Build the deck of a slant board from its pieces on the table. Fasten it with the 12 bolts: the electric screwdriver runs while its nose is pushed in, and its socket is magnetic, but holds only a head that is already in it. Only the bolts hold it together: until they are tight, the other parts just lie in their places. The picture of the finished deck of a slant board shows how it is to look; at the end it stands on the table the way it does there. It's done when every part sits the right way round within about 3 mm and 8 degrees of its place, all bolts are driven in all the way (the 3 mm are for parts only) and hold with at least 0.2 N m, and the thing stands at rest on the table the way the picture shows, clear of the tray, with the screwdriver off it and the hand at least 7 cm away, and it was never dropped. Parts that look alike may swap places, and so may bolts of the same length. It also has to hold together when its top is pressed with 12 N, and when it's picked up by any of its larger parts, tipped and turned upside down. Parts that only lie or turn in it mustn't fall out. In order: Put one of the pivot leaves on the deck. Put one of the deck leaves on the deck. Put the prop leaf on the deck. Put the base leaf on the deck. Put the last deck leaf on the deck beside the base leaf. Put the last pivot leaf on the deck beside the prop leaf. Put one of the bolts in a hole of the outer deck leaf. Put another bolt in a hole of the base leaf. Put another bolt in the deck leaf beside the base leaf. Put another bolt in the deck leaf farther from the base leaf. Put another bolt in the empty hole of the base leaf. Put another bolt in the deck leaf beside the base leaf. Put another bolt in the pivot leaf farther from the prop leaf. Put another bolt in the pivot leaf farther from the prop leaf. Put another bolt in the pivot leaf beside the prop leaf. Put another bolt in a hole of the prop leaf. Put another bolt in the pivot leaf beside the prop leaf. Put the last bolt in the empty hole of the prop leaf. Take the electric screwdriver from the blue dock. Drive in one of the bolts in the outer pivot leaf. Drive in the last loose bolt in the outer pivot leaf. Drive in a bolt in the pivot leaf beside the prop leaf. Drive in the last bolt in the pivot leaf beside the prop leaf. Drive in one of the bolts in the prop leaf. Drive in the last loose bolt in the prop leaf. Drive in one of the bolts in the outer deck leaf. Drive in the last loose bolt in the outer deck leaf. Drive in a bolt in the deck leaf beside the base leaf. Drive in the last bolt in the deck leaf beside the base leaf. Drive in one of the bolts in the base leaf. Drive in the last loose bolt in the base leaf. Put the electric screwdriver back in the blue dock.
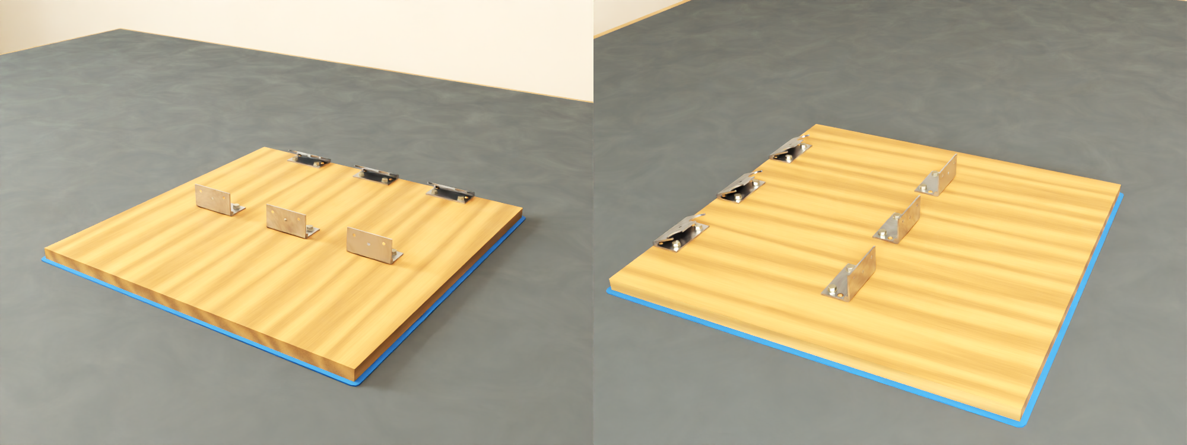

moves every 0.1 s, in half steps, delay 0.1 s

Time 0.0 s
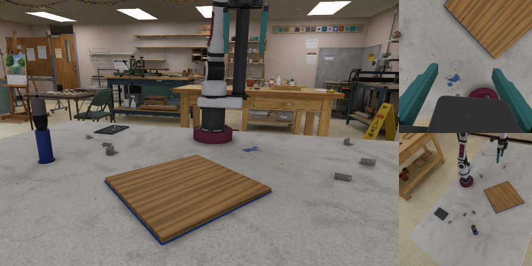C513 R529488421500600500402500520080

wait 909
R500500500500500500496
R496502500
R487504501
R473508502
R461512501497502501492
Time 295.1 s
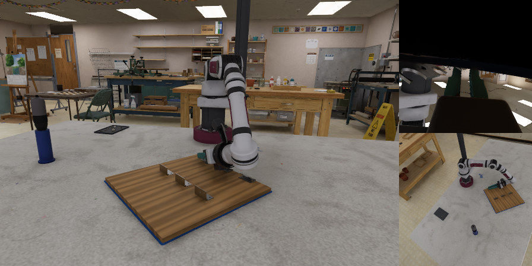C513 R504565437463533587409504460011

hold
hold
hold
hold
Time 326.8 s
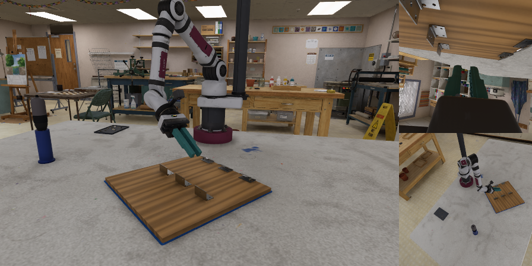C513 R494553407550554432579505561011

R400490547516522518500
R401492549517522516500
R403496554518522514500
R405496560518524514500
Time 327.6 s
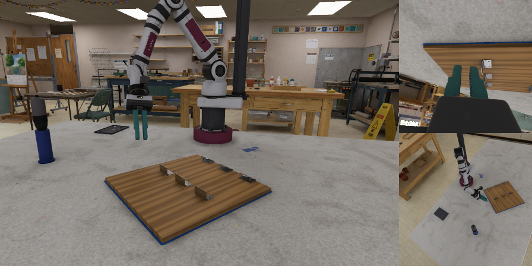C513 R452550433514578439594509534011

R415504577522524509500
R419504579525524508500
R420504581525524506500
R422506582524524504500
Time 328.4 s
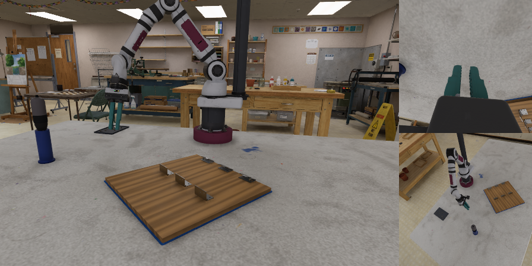C513 R421553467495593465600508505011

R442514595524522499500
R448516597522522499500
R453516602521522496500
R456518603521520496500
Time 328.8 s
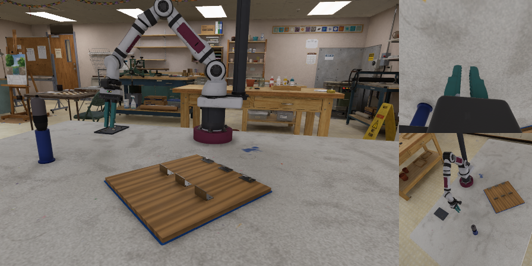C513 R408556491493598482599505488011

R460518605520520493500
R464520604520520493500
R471520603520518493500
R478518597518518493500
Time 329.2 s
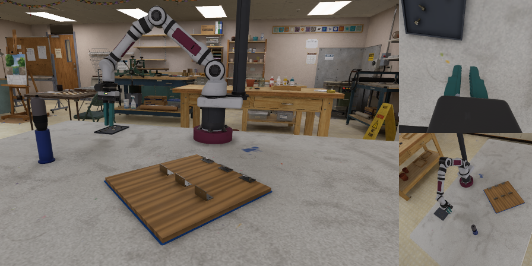C513 R401560511496600495597502476011

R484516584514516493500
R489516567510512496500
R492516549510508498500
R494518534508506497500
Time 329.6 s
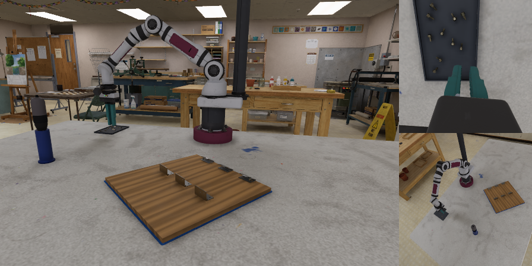C513 R398564529501600504594500465011

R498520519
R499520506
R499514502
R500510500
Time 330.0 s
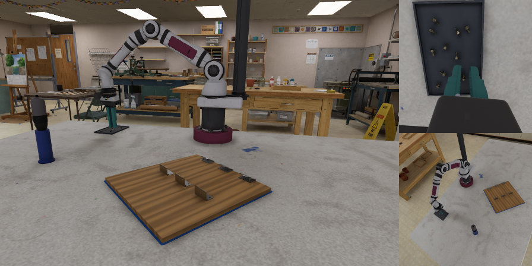C513 R398567531503600506593500464011

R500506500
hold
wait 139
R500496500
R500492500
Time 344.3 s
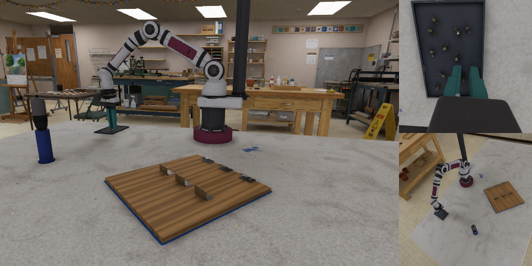C513 R398568531502600506593500464011

R499488497
R497484492
R493484482500502500500
R488488473500506500500
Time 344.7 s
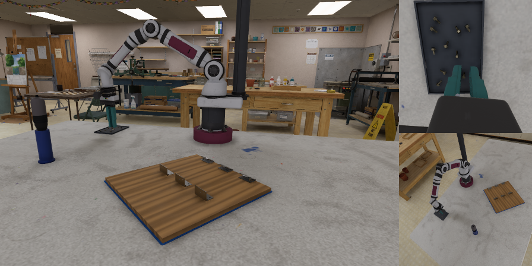C513 R398565530502600506593500464011

R488498473
R492508479500504500500
R495514487
R498518495
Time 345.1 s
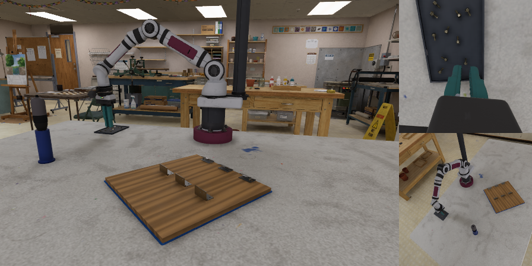C513 R395565525503600506592500461011

R500516500
R500510500
R500506500
hold
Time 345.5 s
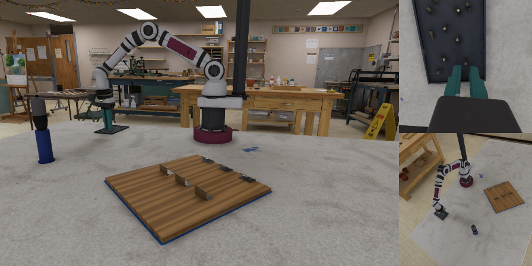C513 R395568524503600506592500460011

hold
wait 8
R500504500497500501500
R500506500
R500506500
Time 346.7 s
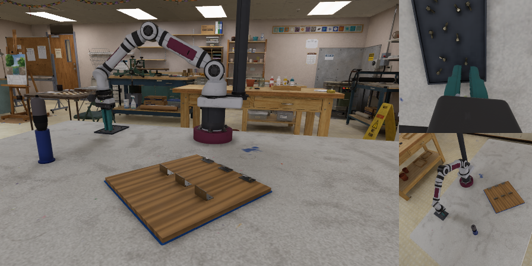C513 R395569524502600505592500460011

R500506500
R500506500
R500506500
hold
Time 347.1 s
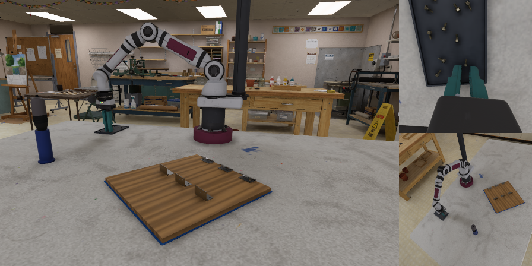C513 R395570524502600505592500460011

hold
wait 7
R500500500500500500497
R500500500500500500508
R500500500500500500497
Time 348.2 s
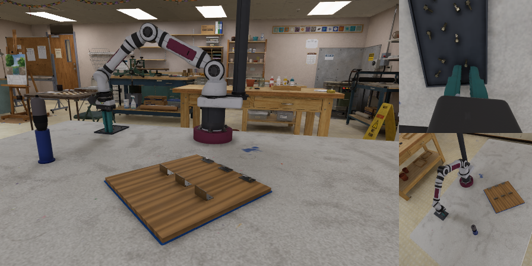C513 R395571524502600505592500460007

hold
hold
hold
hold
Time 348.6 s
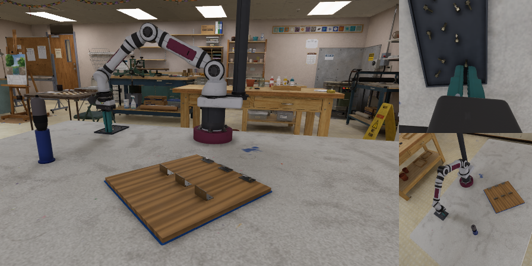C513 R395571524502600505592500460005

hold
hold
R500500500500500500508
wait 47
R500494500
R500486500
R502478496
R504476491497498501500
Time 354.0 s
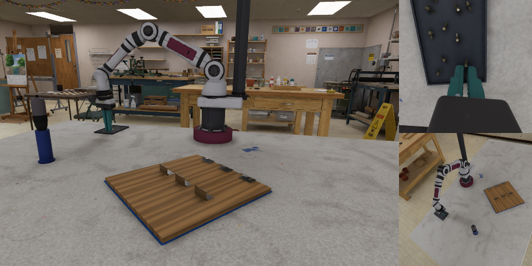C513 R395568524502600505592500461005

R508480477495496502500
R512484462495492502500
R516484446492490503500
R523484431489488506500
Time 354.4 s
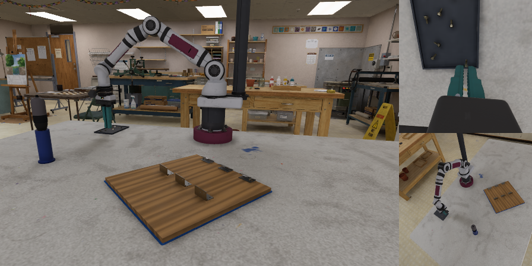C513 R397564518499600502594501465005

R532482420484484506500
R538482410482482506500
R544480406482480506500
R549480406481480505500
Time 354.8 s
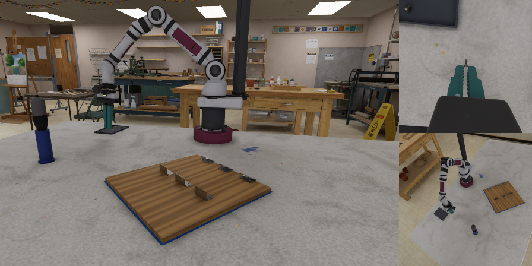C513 R405560497493599490597504478005

R554482408479480504500
R558484409477478503500
R562484411478476501500
R565484413476476501500
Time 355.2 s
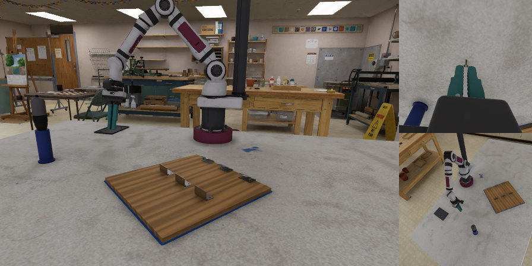C513 R416556479492597476599506491005

R570484417476476501500
R574486418475476498500
R577488420475476498500
R580490423474474495500
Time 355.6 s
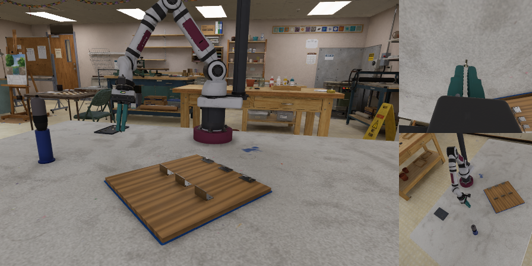C513 R434553459498591458599507510005

R585492427472472495500
R588492431473472493500
R591494434473472491500
R593498435472472488500
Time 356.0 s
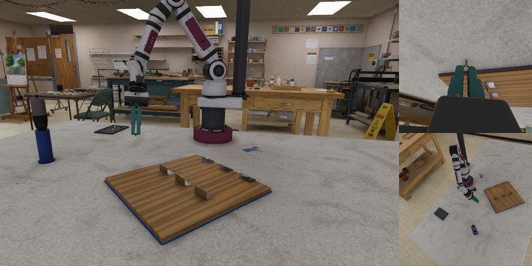C513 R453551444512581443595507529005

R592498437472472488500
R593500440473470486500
R598502444474470485500
R599504446477472484500
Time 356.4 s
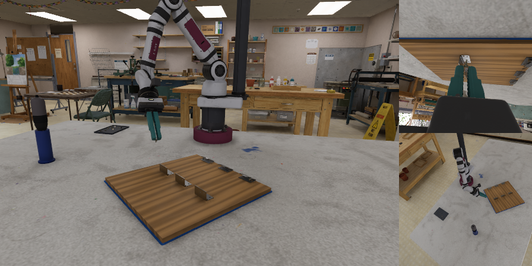C513 R473552430532568433588506548005

R600508449477472482500
R600510453478472480500
R600512460481472479500
R599514466483472480500
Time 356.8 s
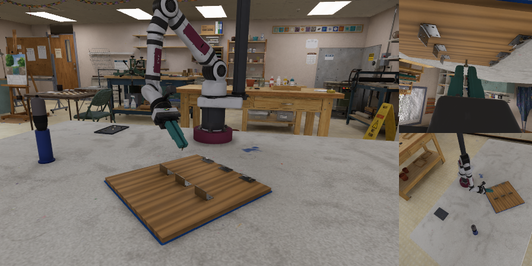C513 R495554420554552434577503564005

R597516472484474480500
R591518476487478479500
R579516483488480482500
R565514491491484485500
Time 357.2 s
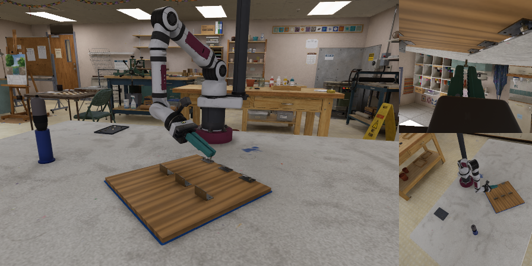C513 R515558414571537441564500577005

R546514494494490489500
R532516496497492492500
R516516498
R504516500
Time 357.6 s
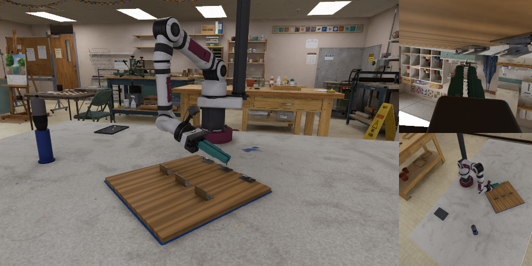C513 R523561413577531444559498581005

R500514500
R500510500
R500506500
hold
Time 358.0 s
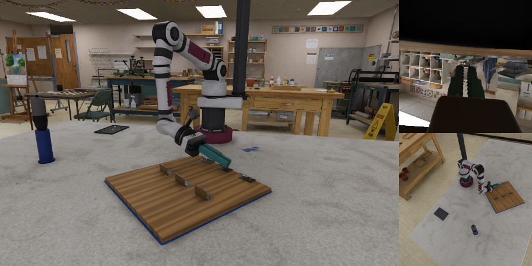C513 R523563413577531444559498581005

hold
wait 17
R501500498501500503500
R501502498502500505500
R501504498503500503500
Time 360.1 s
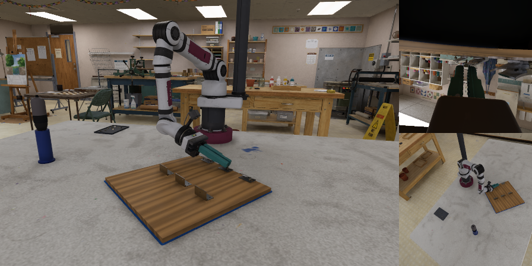C513 R523563413576533445559499581005

hold
R500502500
hold
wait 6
R500500500498500499500
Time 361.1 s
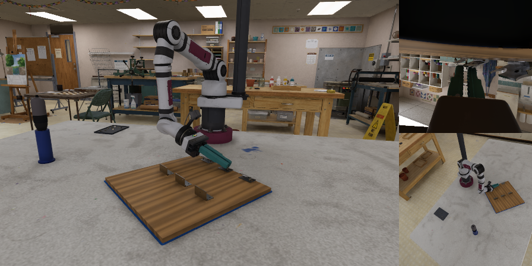C513 R523564413576534445559498581005

R497500501496500494500
R497500501497500492500
hold
hold
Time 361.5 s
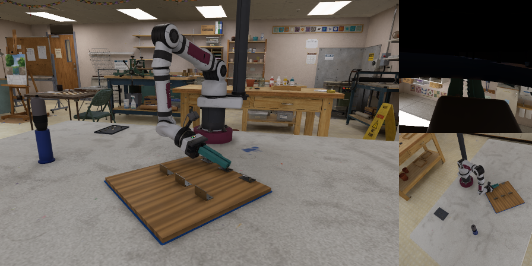C513 R522564413577530444559498581005

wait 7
R500504500
hold
R500504500
R500504500
